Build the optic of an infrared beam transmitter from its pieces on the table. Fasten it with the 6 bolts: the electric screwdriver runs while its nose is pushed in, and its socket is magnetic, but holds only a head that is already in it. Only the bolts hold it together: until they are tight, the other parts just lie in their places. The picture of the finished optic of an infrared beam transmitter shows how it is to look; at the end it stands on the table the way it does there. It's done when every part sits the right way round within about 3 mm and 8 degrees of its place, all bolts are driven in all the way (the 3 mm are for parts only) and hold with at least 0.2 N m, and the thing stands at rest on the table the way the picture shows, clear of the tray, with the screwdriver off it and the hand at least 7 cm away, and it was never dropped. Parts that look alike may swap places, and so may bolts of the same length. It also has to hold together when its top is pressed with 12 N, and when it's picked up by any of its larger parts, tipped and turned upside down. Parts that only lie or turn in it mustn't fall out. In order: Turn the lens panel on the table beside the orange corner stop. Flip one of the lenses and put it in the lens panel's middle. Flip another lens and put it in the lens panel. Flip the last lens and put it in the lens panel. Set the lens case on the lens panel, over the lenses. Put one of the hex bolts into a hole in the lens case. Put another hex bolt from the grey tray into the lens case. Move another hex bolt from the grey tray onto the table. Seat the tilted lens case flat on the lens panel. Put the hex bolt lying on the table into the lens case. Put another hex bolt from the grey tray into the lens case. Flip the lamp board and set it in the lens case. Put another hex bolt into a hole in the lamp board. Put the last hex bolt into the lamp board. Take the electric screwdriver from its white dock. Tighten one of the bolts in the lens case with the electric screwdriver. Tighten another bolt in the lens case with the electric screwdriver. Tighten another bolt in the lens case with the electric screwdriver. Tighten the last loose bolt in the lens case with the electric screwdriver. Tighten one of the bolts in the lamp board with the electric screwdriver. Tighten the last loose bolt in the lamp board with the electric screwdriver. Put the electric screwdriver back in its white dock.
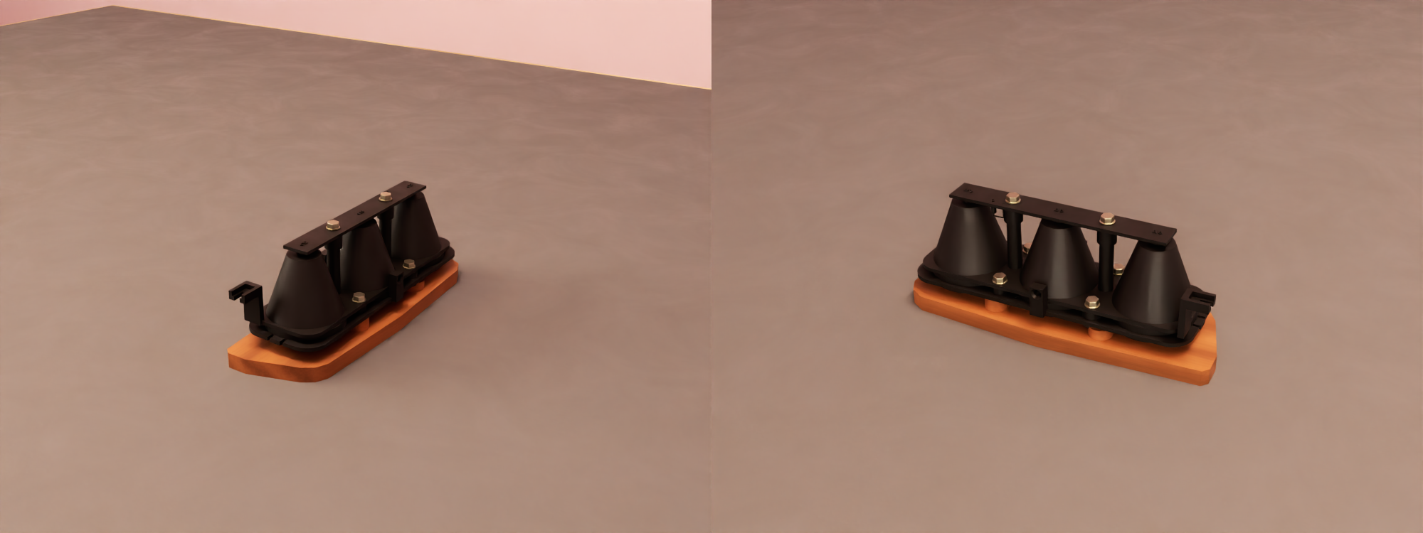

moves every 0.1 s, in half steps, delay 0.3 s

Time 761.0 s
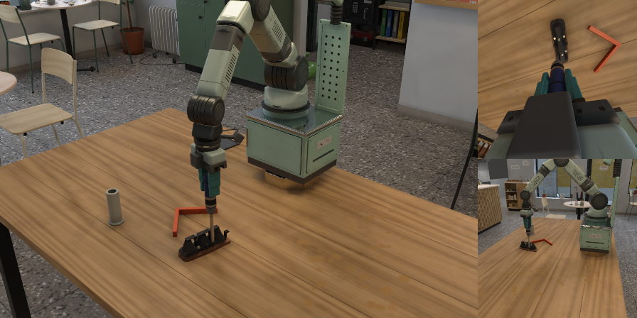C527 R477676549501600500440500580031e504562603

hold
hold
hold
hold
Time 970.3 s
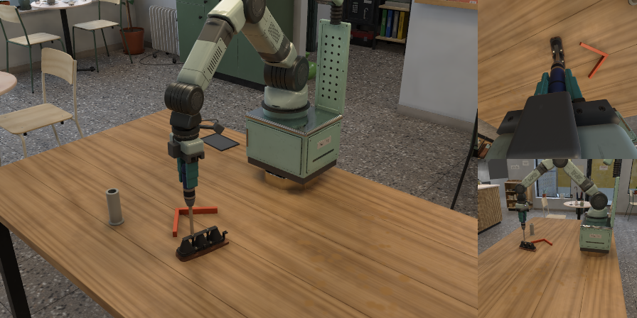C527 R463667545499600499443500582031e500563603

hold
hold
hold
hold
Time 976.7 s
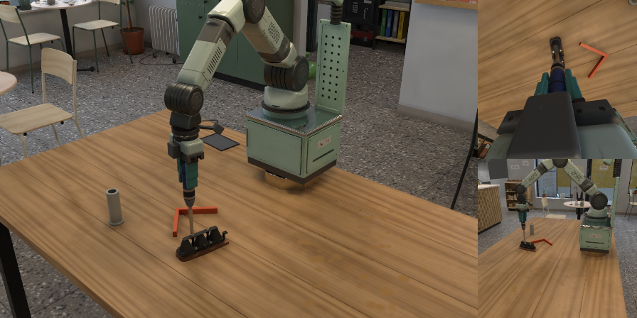C527 R463667545499600499443500582031e500563603

hold
R500508502
hold
hold
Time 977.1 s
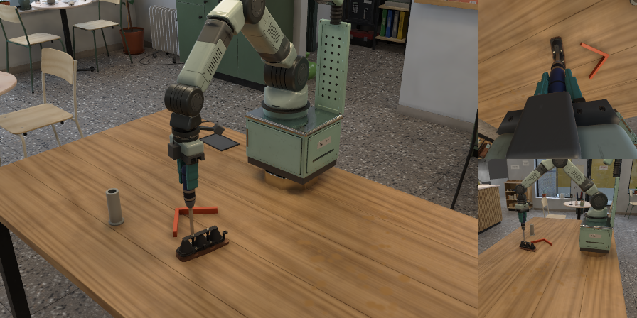C527 R463668545499600498443501582031e500563603

hold
hold
hold
hold
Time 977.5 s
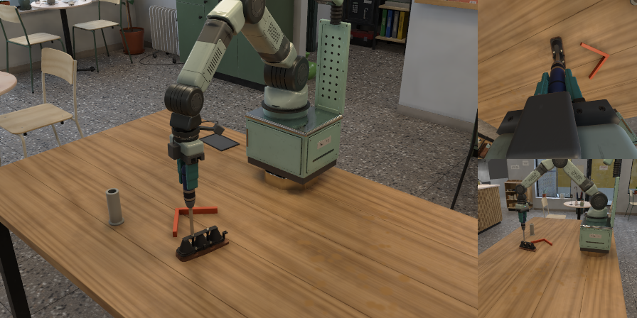C527 R463668545499600498443501582031e500563603

hold
hold
hold
hold
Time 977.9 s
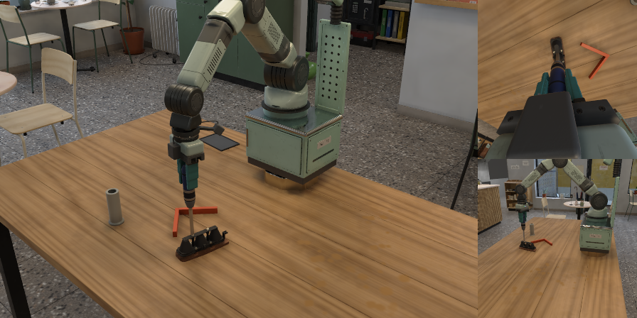C527 R463668545499600498443501582031e500563603

hold
hold
hold
hold
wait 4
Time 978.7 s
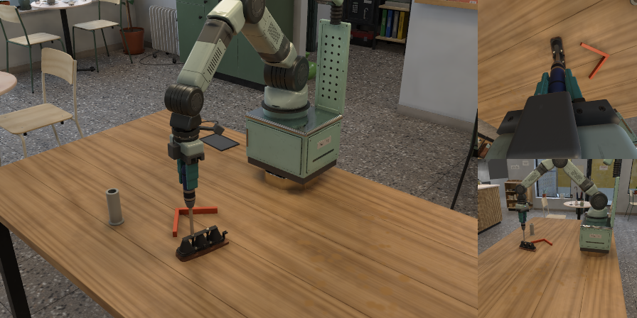C527 R463668545499600498443501582031e500563603

hold
hold
hold
hold
hold
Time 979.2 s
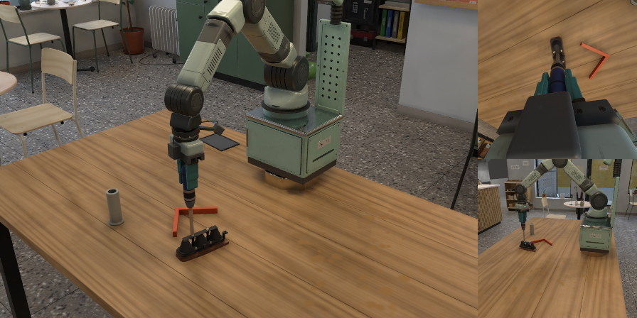C527 R463668545499600498443501582031e500563603

hold
hold
hold
hold
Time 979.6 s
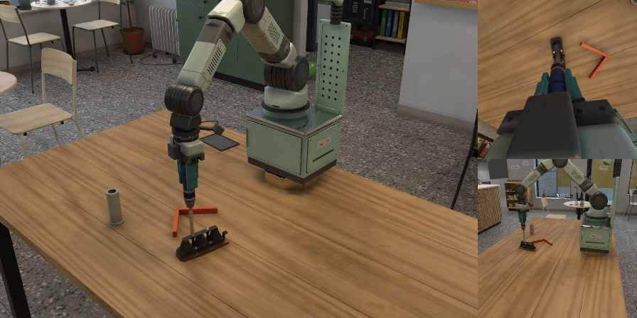C527 R463668545499600498443501582031e500563603

hold
hold
hold
hold
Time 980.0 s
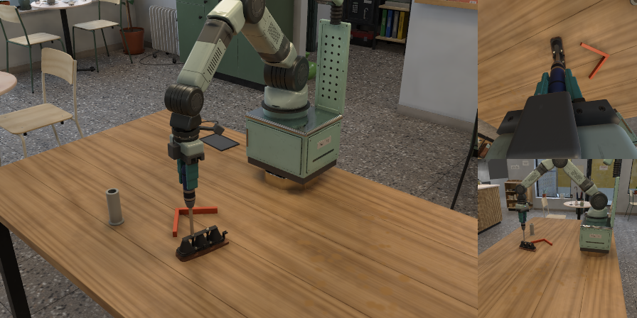C527 R463668545499600498443501582031e500563603

hold
hold
hold
hold
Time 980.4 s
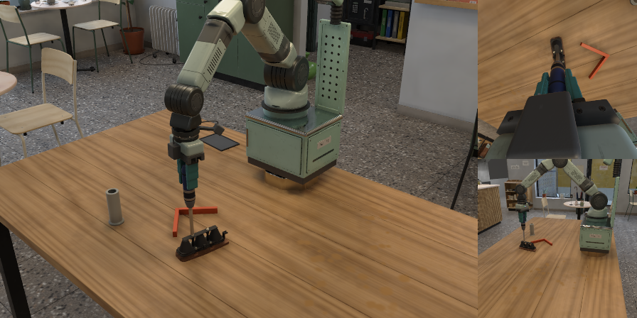C527 R463668545499600498443501582031e500563603

R500504502
R500500502
R500496502
R500488502
R502476502
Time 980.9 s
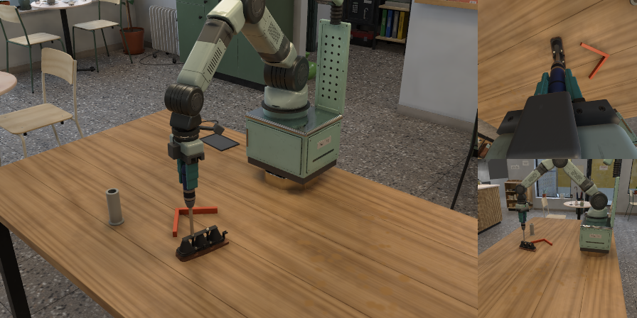C527 R463668545499600498443501582031e500563603

R502464498
R500460498
R500466500
R500472498
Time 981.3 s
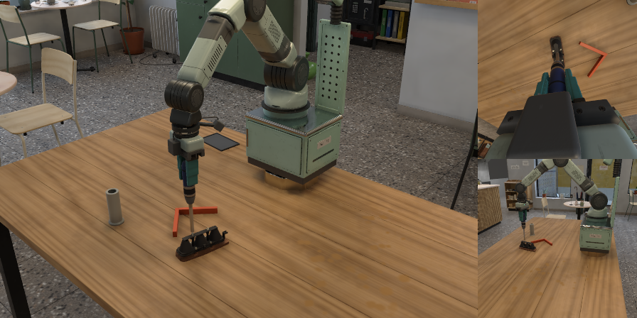C527 R463666545499600499443500582031e501562604

R500482498
hold
hold
R500498500
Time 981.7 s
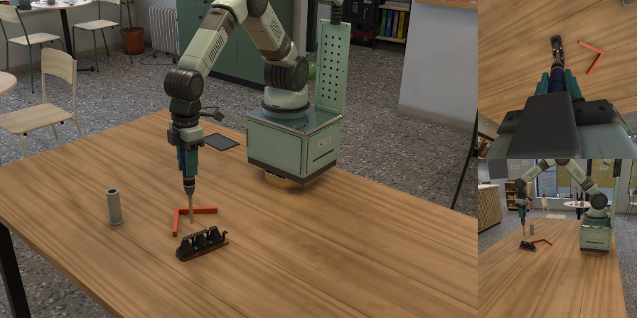C527 R463658545499600499443500582031e502560606

hold
hold
hold
hold
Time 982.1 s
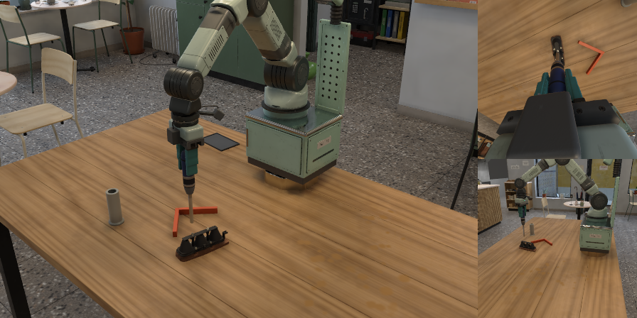C527 R463658545499600498443500582031e502560607

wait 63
R500502502
R499512504
R497524506
R497536506
R497536506
R497528504
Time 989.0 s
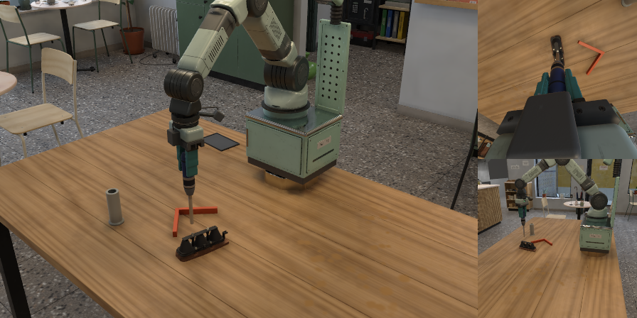C527 R463660546499600498443501582031e502560606

R498516500
R500508500
R502502498
R502502498
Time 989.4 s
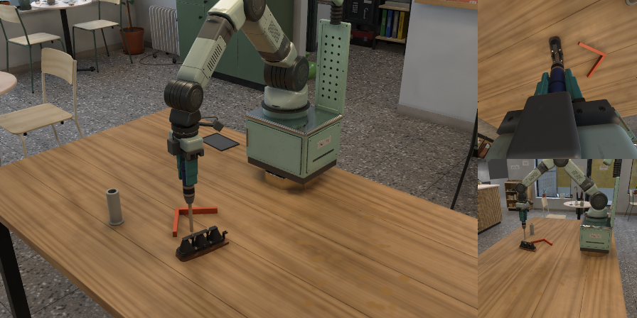C527 R463666546499600498443501582031e500562605

R501502496
R501502496
R501502496
R503502496
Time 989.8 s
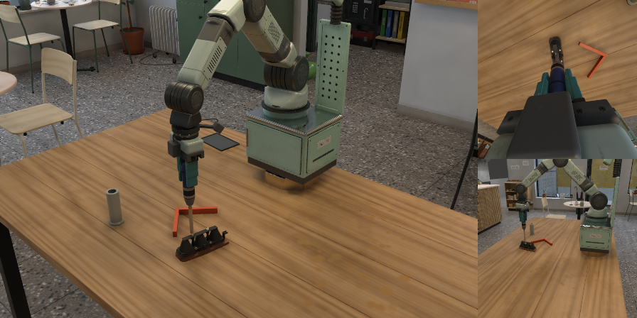C527 R463667546498600499443500582031e500563604

R501502496
R501502496
R498502498
R500502500
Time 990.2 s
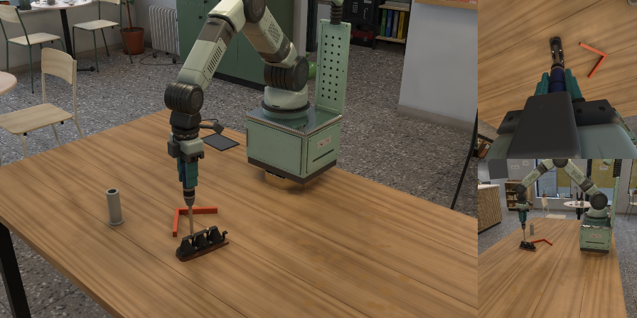C527 R463667545499600499443500582031e500563604

hold
R497500504
hold
R497500504
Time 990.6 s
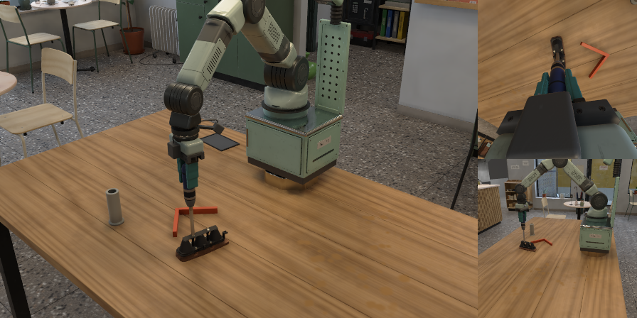C527 R463667545500600498443501582031e500563603

R500502502
hold
R498504500
hold
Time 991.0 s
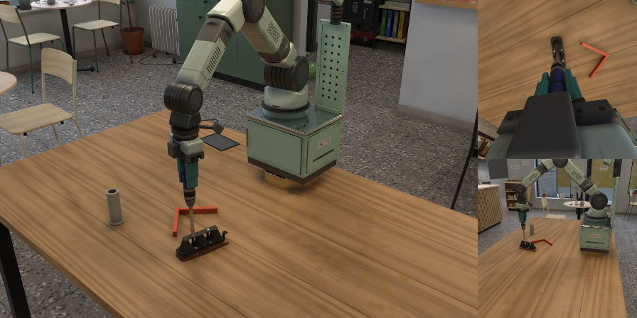C527 R463667545500600498443502582031e500563604

hold
hold
hold
hold
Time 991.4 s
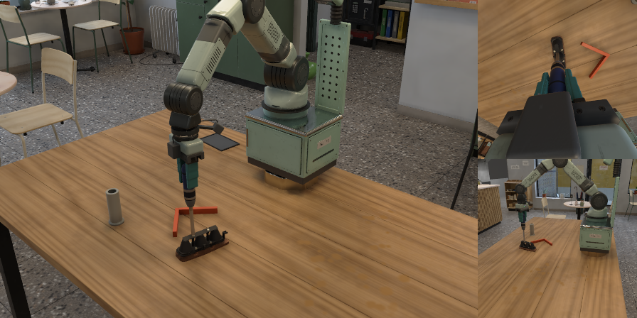C527 R463667545500600498443502582031e500563604

hold
hold
hold
hold
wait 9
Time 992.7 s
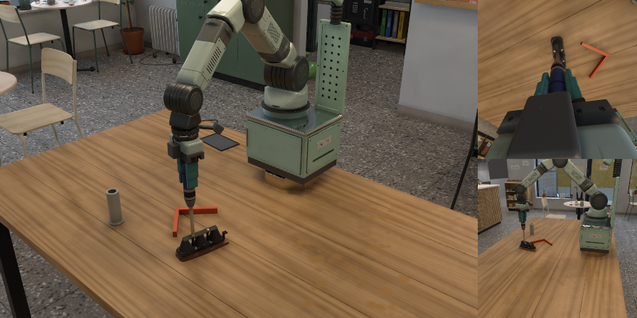C527 R463667545500600498443502582031e500563604

hold
hold
hold
hold
hold
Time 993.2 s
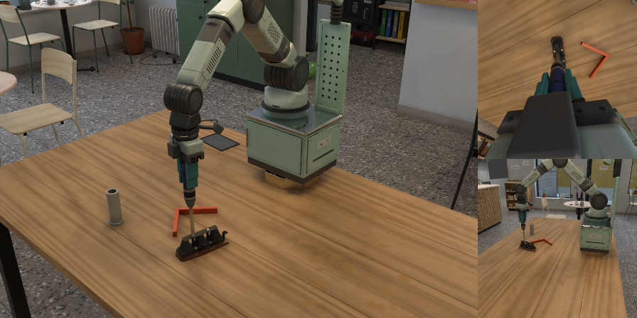C527 R463667545500600498443502582031e500563604

hold
hold
hold
hold
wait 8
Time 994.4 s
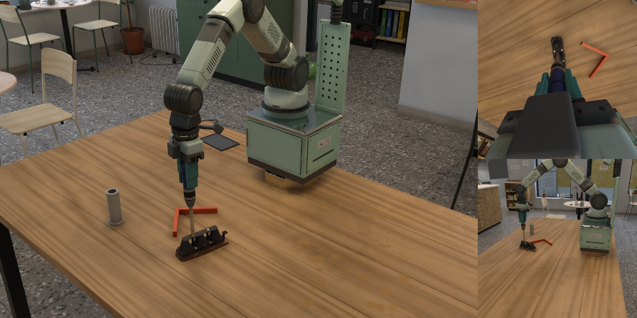C527 R463667545500600498443502582031e500563604

hold
hold
hold
hold
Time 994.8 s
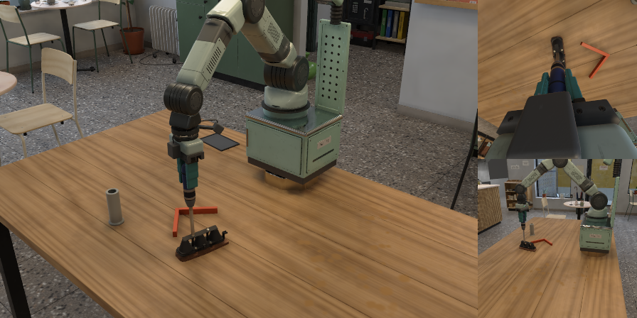C527 R463667545500600498443502582031e500563604

hold
hold
hold
hold
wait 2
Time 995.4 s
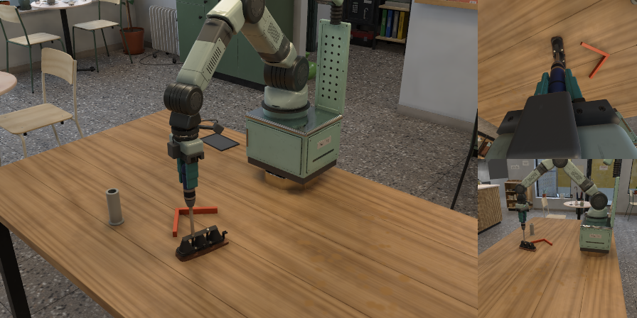C527 R463667545500600498443502582031e500563604

hold
hold
hold
hold
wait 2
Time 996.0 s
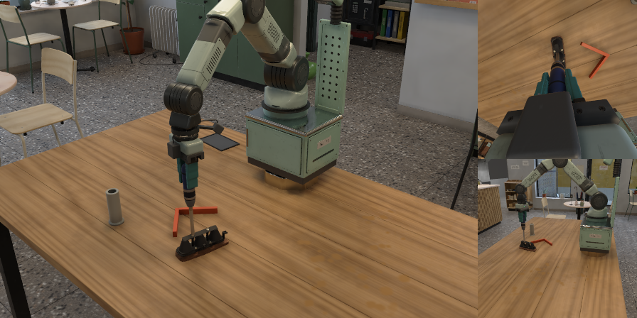C527 R463667545500600498443502582031e500563604

hold
hold
hold
hold
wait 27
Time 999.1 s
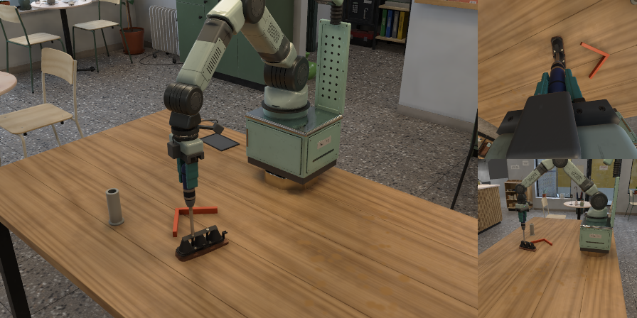C527 R463667545500600498443502582031e500563604

hold
R500502502
hold
R500500502
R498500502
hold
R496500501
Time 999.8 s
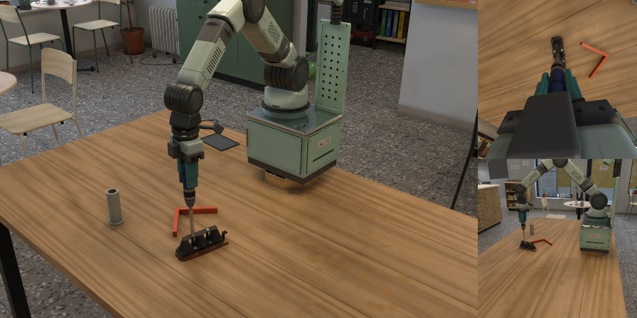C527 R463667545499600498443502582031e500563604

hold
hold
R500502500
R502502500
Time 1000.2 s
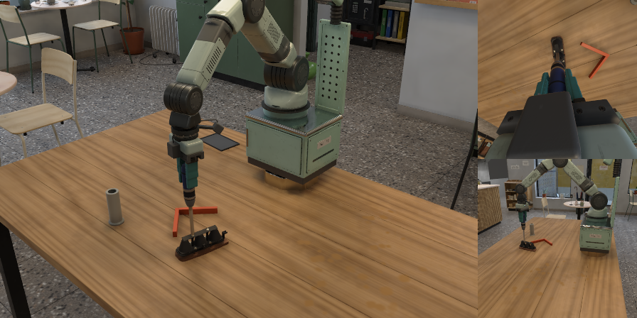C527 R463667545500600498443502582031e500563604

R502502500
hold
hold
hold
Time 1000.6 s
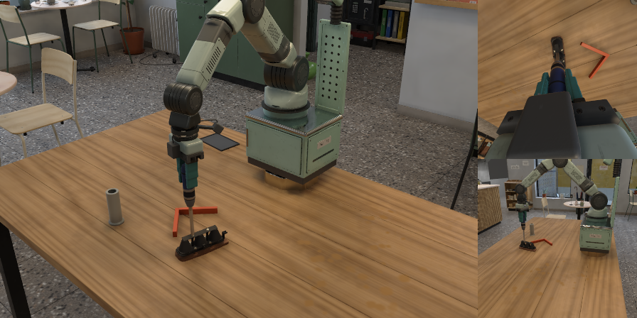C527 R463667545500600498443502582031e500563604

hold
hold
hold
hold
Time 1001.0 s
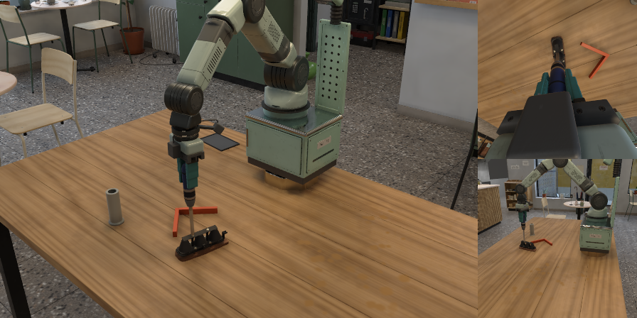C527 R463667545499600498443501582031e500563604

hold
hold
hold
hold
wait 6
